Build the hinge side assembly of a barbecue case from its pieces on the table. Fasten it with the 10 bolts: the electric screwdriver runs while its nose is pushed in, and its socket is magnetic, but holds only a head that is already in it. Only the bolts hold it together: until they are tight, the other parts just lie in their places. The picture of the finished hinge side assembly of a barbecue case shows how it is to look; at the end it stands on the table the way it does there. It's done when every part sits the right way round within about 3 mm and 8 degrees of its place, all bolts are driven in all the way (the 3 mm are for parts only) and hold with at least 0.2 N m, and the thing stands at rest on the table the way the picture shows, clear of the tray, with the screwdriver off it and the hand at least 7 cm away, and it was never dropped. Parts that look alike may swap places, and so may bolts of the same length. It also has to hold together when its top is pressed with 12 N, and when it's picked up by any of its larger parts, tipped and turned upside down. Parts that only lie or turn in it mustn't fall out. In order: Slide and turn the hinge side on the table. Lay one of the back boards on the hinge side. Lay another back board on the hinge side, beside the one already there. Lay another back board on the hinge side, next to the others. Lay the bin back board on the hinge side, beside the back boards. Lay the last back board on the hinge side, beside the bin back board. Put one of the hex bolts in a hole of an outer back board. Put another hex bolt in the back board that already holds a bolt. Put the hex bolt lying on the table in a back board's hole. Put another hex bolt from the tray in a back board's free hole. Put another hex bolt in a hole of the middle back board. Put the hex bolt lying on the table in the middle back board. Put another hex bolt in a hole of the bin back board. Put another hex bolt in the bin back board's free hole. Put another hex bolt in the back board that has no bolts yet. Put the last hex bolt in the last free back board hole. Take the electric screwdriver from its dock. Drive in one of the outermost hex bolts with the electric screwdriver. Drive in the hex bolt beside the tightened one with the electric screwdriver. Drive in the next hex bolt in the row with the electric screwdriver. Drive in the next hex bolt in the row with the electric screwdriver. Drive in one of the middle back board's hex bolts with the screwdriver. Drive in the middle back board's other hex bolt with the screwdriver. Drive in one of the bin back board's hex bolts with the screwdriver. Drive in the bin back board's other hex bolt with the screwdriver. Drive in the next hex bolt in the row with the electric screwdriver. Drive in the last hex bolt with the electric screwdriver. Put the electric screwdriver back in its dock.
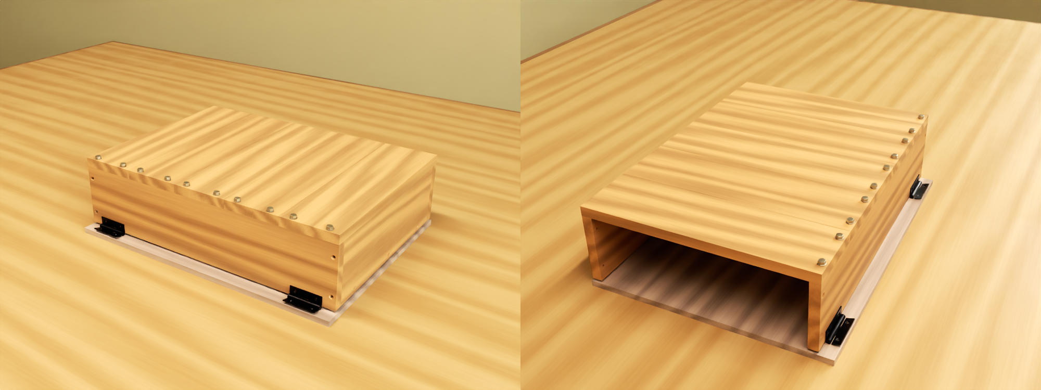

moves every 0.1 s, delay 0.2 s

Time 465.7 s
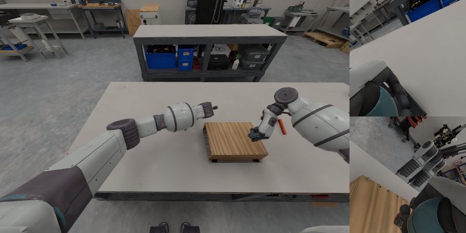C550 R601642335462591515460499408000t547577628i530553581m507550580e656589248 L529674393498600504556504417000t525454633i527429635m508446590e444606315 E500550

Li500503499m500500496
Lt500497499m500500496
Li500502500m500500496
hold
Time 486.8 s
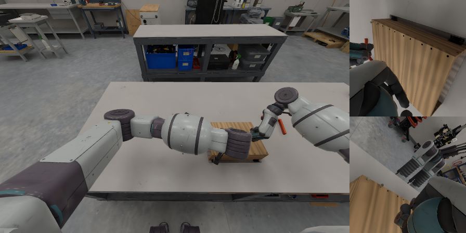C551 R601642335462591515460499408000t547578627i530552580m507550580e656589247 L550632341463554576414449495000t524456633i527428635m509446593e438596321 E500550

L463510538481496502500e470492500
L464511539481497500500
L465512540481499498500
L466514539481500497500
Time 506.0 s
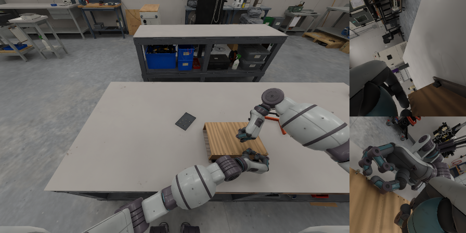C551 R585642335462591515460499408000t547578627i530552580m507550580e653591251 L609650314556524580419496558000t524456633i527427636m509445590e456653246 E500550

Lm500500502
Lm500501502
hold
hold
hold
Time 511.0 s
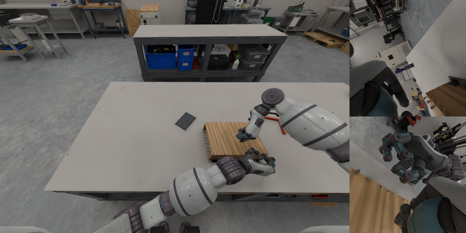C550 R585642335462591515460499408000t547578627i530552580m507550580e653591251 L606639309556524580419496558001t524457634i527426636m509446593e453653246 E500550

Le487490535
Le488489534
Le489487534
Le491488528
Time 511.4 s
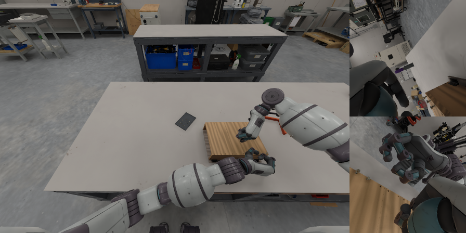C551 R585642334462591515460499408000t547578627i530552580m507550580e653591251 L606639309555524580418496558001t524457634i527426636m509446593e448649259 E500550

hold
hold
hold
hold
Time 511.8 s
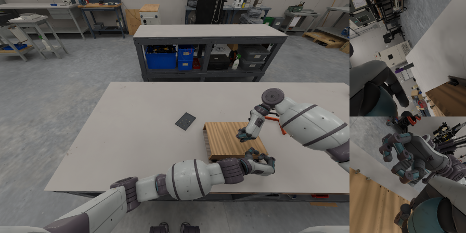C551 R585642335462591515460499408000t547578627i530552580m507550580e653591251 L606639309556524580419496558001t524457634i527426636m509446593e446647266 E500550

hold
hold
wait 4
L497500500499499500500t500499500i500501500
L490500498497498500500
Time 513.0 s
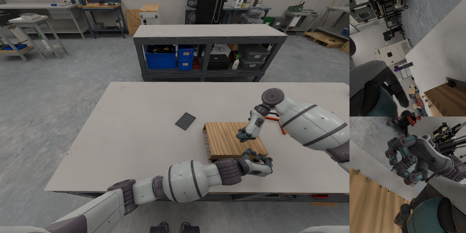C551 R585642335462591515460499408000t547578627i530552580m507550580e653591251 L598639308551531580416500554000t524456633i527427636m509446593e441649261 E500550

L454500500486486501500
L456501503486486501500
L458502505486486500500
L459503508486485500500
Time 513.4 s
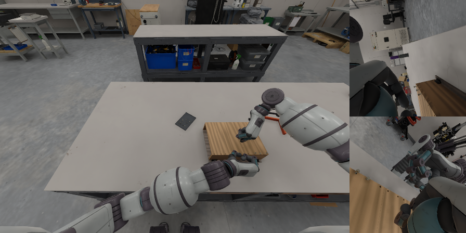C550 R585642335462591515460499408000t547578627i530552580m507550580e653591251 L578640308537547580408508538000t524456633i527427636m509446593e433653246 E500550

L461503510486485499500
L463503513486485499500e501505470
L465504515487484499500
L467504516487484499500
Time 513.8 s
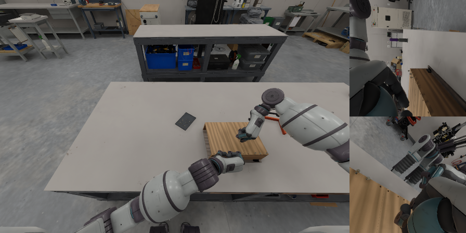C551 R585642335462591515460499408000t547578627i530552580m507550580e653591251 L562642311523562575403515517000t524456633i527427636m509446593e430655235 E500550

L469505517488484498500e503502487
L471505520488484498500e494499505
L472505522488484498500e487496519
L473504524488484497500e490496518
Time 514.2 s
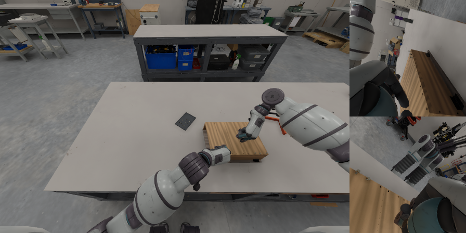C550 R585642334462591515460499408000t547578627i530552580m507550580e653591251 L548644317510574566402519493000t524456633i527427636m509446593e429655230 E500550

L474506524488484497500e495498511
L476506525489485497500e495497514
L478506527490484497500e499498513
L478508528489484496500e498497515
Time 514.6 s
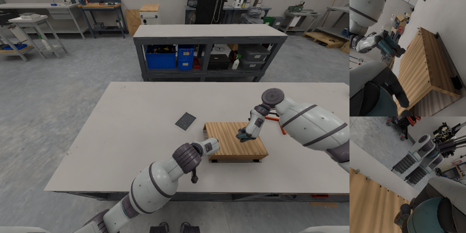C551 R585642335462591515460499408000t547578627i530552580m507550580e653591251 L537647327500584554407521469000t524456633i527427636m509446593e426654237 E500550

L480508529489484496500e498496518
L481507532490484496500e501496517
L483508533491484496500e500495521
L484509534491483495500e501496521
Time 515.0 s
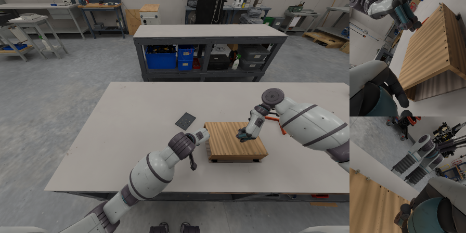C551 R585642335462591515460499408000t547578627i530552580m507550580e653591251 L528650338495592540418519446000t524456633i527427636m509446593e426652243 E500550

L484508536491483495500e503496521
L485509537491483495500e502493524
L487508539492483495500e500491528
L488510540492483495500e498489531
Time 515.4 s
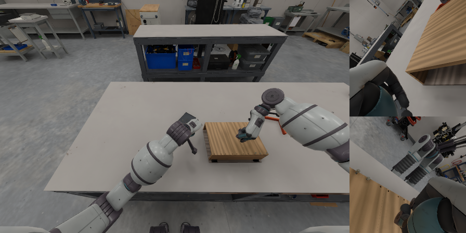C551 R585642335462591515460499408000t547578627i530552580m507550580e653591251 L522654352494596526435516426000t524456633i527427636m509446593e426650253 E500550

L490511541492483495500e501488532
L492510544493483495500e501485535
L495510545494484495500e499482539
L497511545494484495500e500480539
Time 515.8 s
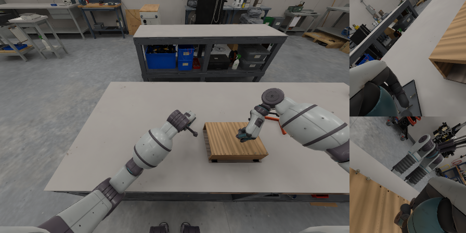C551 R585642335462591515460499408000t547578627i530552580m507550580e653591251 L517658368496599513456510411000t524456633i527427636m509446593e427645266 E500550

L497510542495486495500e500480536
L499507532496489496500
L499505519498493498500
L501501507
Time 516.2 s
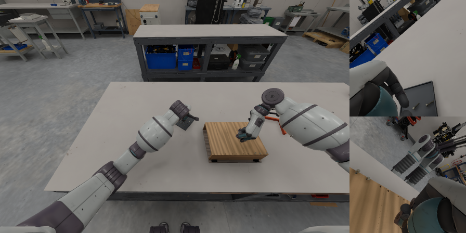C551 R585642334462591515460499408000t547578627i530552580m507550580e653591251 L516663384501600504475504403000t524456633i527427636m509446593e427637280 E500550

hold
hold
hold
hold
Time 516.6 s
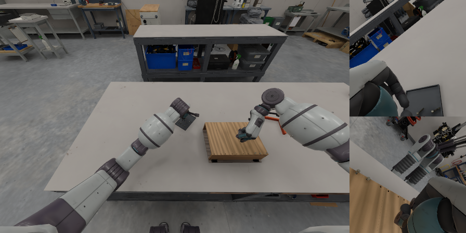C550 R585642335462591515460499408000t547578627i530552580m507550580e653591251 L516663386501600504478504403000t524456633i527427636m509446593e429637281 E500550

hold
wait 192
L499500500500502500500
L498500500500505500500
L496501499500509500500
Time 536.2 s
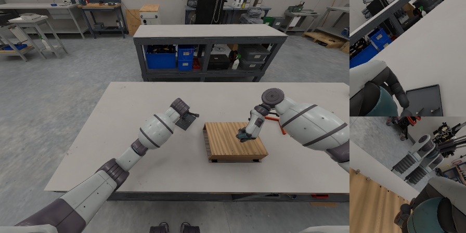C551 R585642335462591515460499408000t547578627i530552580m507550580e653591251 L516663386501600504478505403000t524456633i527427636m509446593e429637281 E500550

L494501498500513500500e479493504
L493501497500516499500
L492500498499516499500
L494501498499513500500
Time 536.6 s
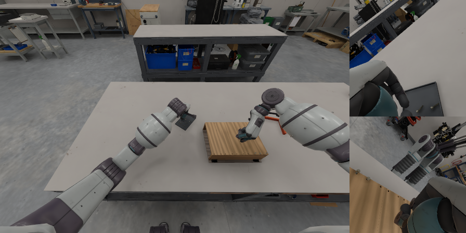C551 R585642335462591515460499408000t547578627i530552580m507550580e653591251 L515663386501600505464505407000t524456633i527427636m509446593e421635282 E500550

L496500499500509500500
L499501499500505499500
hold
L499500500
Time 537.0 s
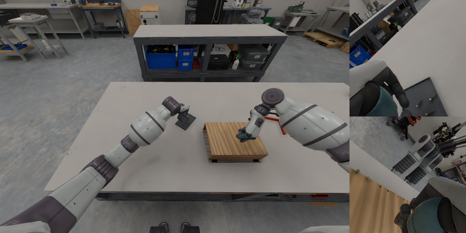C551 R585642335462591515460499408000t547578627i530552580m507550580e653591251 L513663385502600504449505414000t524456633i527427636m509446593e416633283 E500550

hold
hold
hold
hold
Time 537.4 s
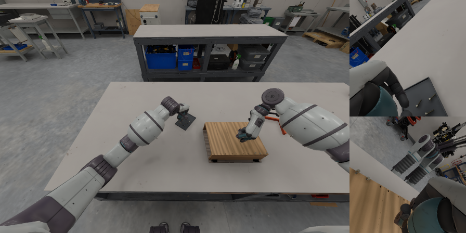C551 R585642335462591515460499408000t547578627i530552580m507550580e653591251 L513663385503600504448505414000t524456633i527427636m509446593e416633283 E500550

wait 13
L501502499
L504505497500501500500
L508510494500502500500
L513515492500502500500
L514518492500502500500
L511517494500502500500
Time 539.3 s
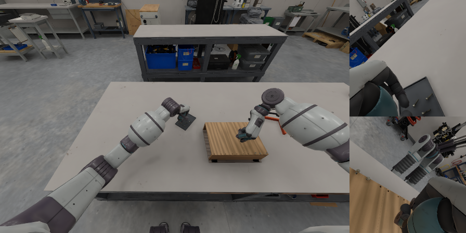C551 R585642335462591515460499408000t547578627i530552580m507550580e653591251 L515666383503600504447505415000t524456633i527427636m509446593e417634282 E500550

L506514497
L502510498
L500506499500500500500
hold
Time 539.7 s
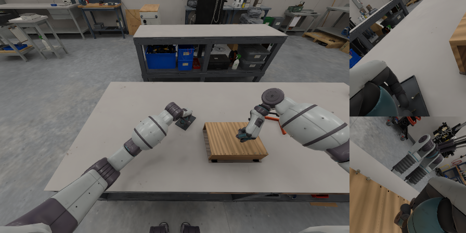C551 R585642335462591515460499408000t547578627i530552580m507550580e653591251 L519673381503600503445504417000t524456633i527427636m509446593e419636280 E500550

L500501500
hold
hold
hold
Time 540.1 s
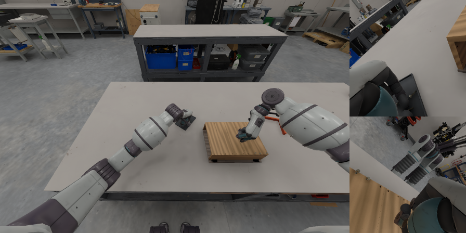C551 R585642335462591515460499408000t547578627i530552580m507550580e653591251 L519674381503600503445504417000t524456633i527427636m509446593e420636280 E500550

L500501500
L500502500
L500503500
L500504500
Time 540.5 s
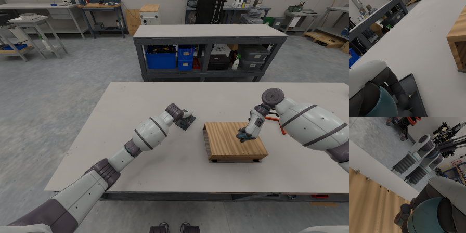C551 R585642335462591515460499408000t547578627i530552580m507550580e653591251 L519674381503600503445504416000t524456633i527427636m509446593e420636280 E500550

L500505500
L500500500
hold
hold
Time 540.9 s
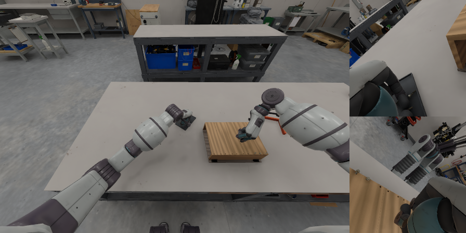C550 R585642335462591515460499408000t547578627i530552580m507550580e653591251 L519674381503600503445504416000t524455633i527428635m509446593e420636280 E500550

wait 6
L500501500t500499500i500502500
Lt500499499i500502499m500500499
L500502500t500496498i501504498m500500496
Lt500496498i501504498m500501496
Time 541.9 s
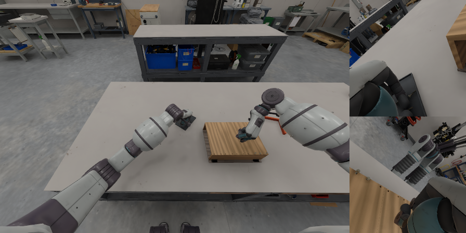C551 R585642335462591515460499408000t547578627i530552580m507550580e653591251 L519674381503600503445504416000t524455633i527429635m509446593e420636280 E500550

Lm500501496
Lm500500496
Lt500501502i500499502m500499504
L500501500t500498502i500502502
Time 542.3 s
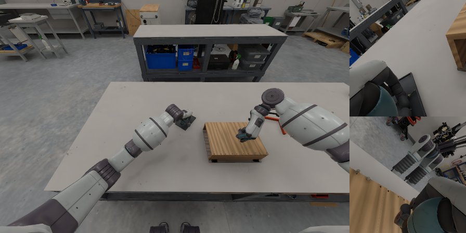C551 R585642335462591515460499408000t547578627i530552580m507550580e653591251 L519675381503600503445504416000t524452631i528432633m509447588e420636280 E500550

hold
Lt500501501i500499501
Lt500498499i500502499m500500498
Lt500497498m500501496
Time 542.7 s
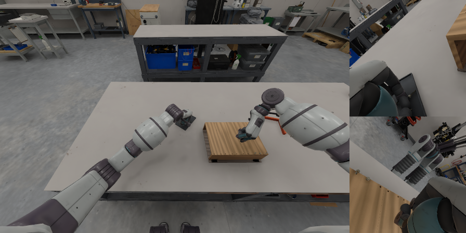C550 R585642335462591515460499408000t547578627i530552580m507550580e653591251 L519674381503600504445505416000t524451633i528434635m509446593e420636280 E500550

Li500503499
Lm500500496
Lm500500496
Lm500500496
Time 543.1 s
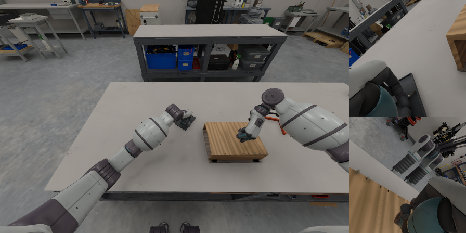C550 R585642335462591515460499408000t547578627i530552580m507550580e653591251 L519675381503600504445504416000t524450633i528434635m509446589e420636280 E500550

Lm500500496
hold
Lm500499497
Le517512486
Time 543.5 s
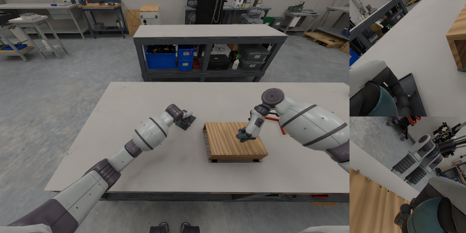C550 R585642335462591515460499408000t547578627i530552580m507550580e653591251 L519675381503600504445504416000t524450633i528434635m509446584e420636280 E500550

L500501500
L501499499
L500497500t500498499i500502499
L500493500503500504500
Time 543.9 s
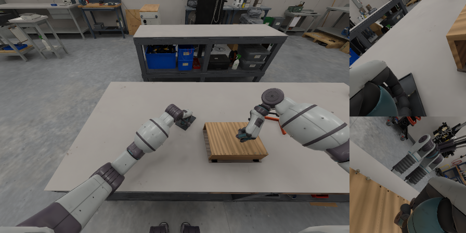C550 R585643335462591515460499408000t547578627i530552580m507550580e653591251 L519675381503600503445504416000t524450633i528434635m509445582e424639277 E500550

L501489499505500508500i500501499
L503486498507500512500t500499500m500500501
L504487498509500514500
L504490498508500513500m500500502
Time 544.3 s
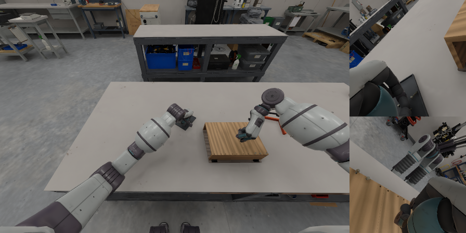C551 R585642335462591515460499408000t547578627i530552580m507550580e653591251 L519671381493599509445504417000t524450633i528434635m509445582e425638278 E500550

L502492499506500510500
L500495500504500505500
Li500501500
L500500500500500501500m500500501
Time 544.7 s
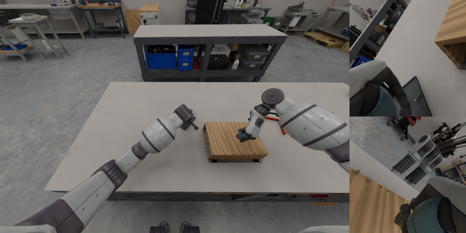C551 R585642335462591515460499408000t547578627i530552580m507550580e653591251 L519667381480596518444504417000t524450633i528434635m509445584e427638280 E500550

hold
Li500502499
hold
hold
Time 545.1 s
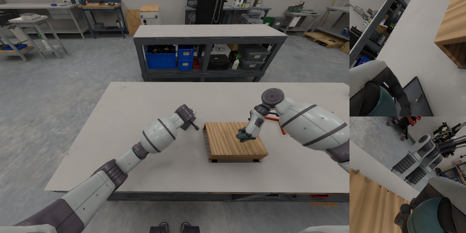C551 R585642335462591515460499408000t547578627i530552580m507550580e653591251 L519667381479596518444504417000t524450633i528434635m509445585e427638280 E500550

hold
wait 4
L501499496501501500500
L504495489502503500500
L508489478505506501500
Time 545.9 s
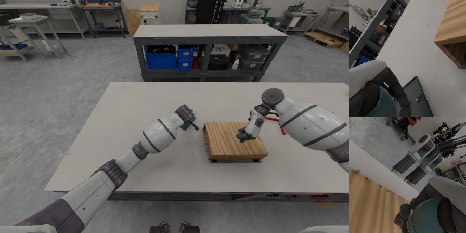C551 R585642335462591515460499408000t547578627i530552580m507550580e653591251 L519667381479596519444504417000t524450633i528434635m509445585e427638280 E500550

L512483467508510502500
L515480457510513503500
L517479454511514503500e482504487
L520480455511515503500
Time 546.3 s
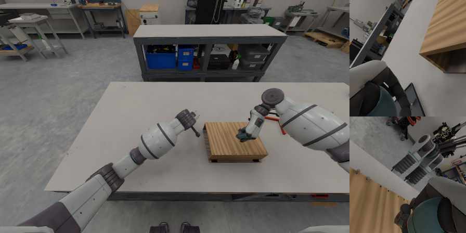C551 R585643335462591515460499408000t547578627i530552580m507550580e653591251 L523661369480593531434510426000t524450633i528434635m509445585e422640275 E500550

L522482457511515503500
L523483459511516503500
L524484461512516503500
L524485463512516503500
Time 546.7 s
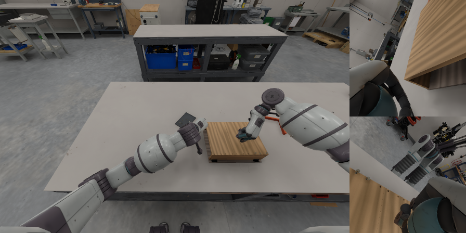C551 R585642335462591515460499408000t547578627i530552580m507550580e653591251 L532652352485585550419518444000t524450633i528434635m509445585e417641270 E500550

L525487464512515502500e495499499
L526488466511515502500
L526489467511516503500
L527490469512516503500
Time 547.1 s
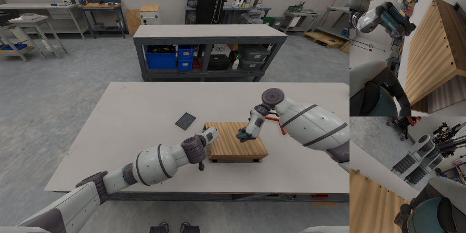C550 R585642334462591515460499408000t547578627i530552580m507550580e653591251 L543646338494575566409522466000t524450633i528434635m509445585e415641269 E500550

L527491471512516503500
L527493473511515502500
L527493476511515502500
L529495477512516503500e504492515
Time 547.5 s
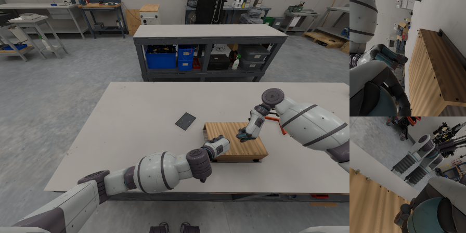C550 R585642335462591515460499408000t547578627i530552580m507550580e653591251 L555641326507563578403522491000t524450633i528434635m509445585e416640271 E500550

L530496479512516503500
L530498480511516503500
L530499482511516503500
L531499485512516502500
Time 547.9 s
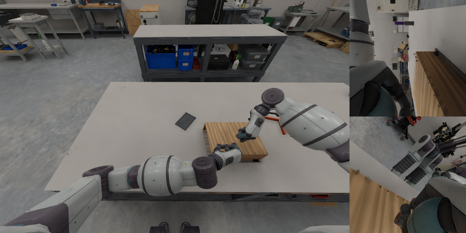C551 R585643335462591515460499408000t547578627i530552580m507550580e653591251 L567640317522550584403517515000t524450633i528434635m509445585e419638277 E500550

L532500487512516502500
L533502489511516503500e515483530
L534504492511516503500
L534506496511516503500
